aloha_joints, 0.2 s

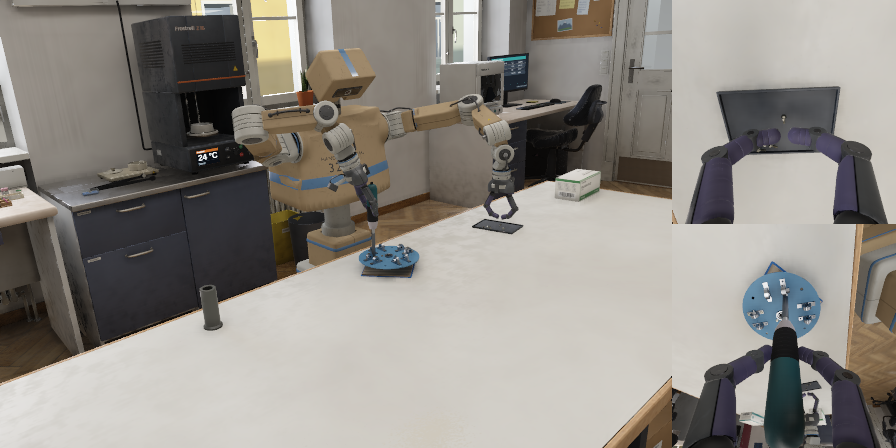R joints 125 44 -105 113 -64 23 6, 407 -191 187, 13 36 -92, -94 34 0, 24, tips 0 -19 145, 0 21 146. L joints 108 38 -122 79 -70 16 -39, 460 364 30, 0 -1 -100, 99 17 0, 7, tips 0 12 130, 0 -11 131. Torso joints 391. Base. Camera 1536 -1216 643, -75 59 -31, 63 77 -7
[1.893, 0.657, -2.126, 1.385, -1.220, 0.278, -0.682, 0.05, 0.000, 0.012, 0.130, 0.000, -0.011, 0.131, 2.187, 0.763, -1.832, 1.971, -1.115, 0.404, 0.110, 0.19, 0.000, -0.019, 0.145, 0.000, 0.021, 0.146, 0.391, 0.000, 0.000, 0.000]

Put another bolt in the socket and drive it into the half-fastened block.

[1.892, 0.656, -2.125, 1.384, -1.219, 0.278, -0.683, 0.05, 0.000, 0.012, 0.130, 0.000, -0.012, 0.131, 2.189, 0.764, -1.832, 1.970, -1.116, 0.406, 0.109, 0.07, 0.000, 0.008, 0.132, 0.000, -0.020, 0.123, 0.391, 0.000, 0.000, 0.000]
